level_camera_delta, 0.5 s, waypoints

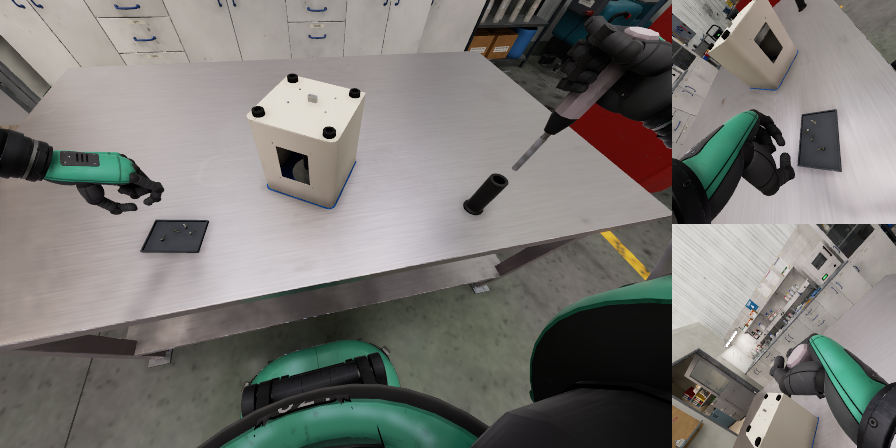R 309 109 351, -98 -4 22, 22 -10 97, 0, tips 35 60 106, 20 37 73, 5 37 73, -9 34 71, -22 32 69. L -364 377 265, 0 100 0, -85 0 -53, 4, tips 17 -33 106, 18 -61 108, 7 -43 74, -10 -40 66, -21 -39 59. Base. Camera 441, 4 85 53, 100 -5 0

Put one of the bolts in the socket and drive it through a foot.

R499415498501500500500t500513492i501507482m500505481r500506476l500509475 L500499499500500500501t500500500m500500499r500500500l501500501 B500500500
